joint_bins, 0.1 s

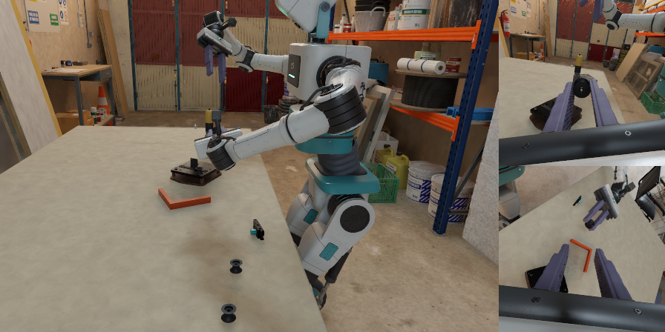R joints 89 48 -59 107 122 -80 112, 400 -60 373, -5 71 -70, 74 49 45, 44. L joints 75 74 -105 105 5 56 -106, 392 141 222, 6 -100 -3, -96 -6 28, 27. Torso joints 337. Base. Camera 381 1245 491, -8 -94 -32, -100 7 4

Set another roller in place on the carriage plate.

123 123 129 131 125 139 125 88 119 121 132 128 146 134 124 0 128 128 128 128
